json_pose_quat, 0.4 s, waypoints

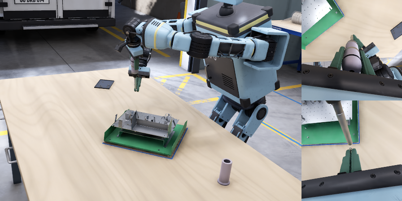R 492 -145 892, 36 51 -79, 82 -57 0, 2. L 540 -81 1049, -22 -30 -93, 1 -95 31, 36. Base. Camera 1226 1378 1546, -44 -81 -39, -89 45 6
{"right": {"position": [0.492, -0.145, 0.892], "rotation": [0.150, -0.837, -0.439, -0.291], "gripper": 0.002}, "left": {"position": [0.540, -0.081, 1.049], "rotation": [0.155, 0.982, -0.012, -0.112], "gripper": 0.036}, "base": [0.000, 0.000, 0.000]}

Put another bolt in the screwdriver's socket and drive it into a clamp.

{"right": {"gripper": 0.000}, "left": {"position": [0.536, -0.083, 1.047], "rotation": [0.156, 0.981, -0.012, -0.112], "gripper": 0.000}}
